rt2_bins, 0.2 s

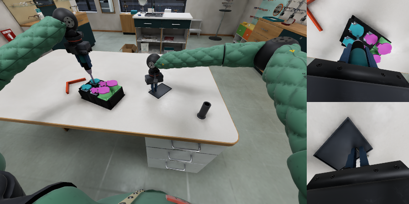R 751 78 15, 0 -1 -100, -43 90 0, 11. L 693 462 211, 1 1 -100, -1 -100 -1, 36. Base. Camera 141 13 525, 69 8 -72, 12 -99 0

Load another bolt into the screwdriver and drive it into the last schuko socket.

0 129 130 129 128 128 128 230 128 128 128 128 128 128 187 128 128 128
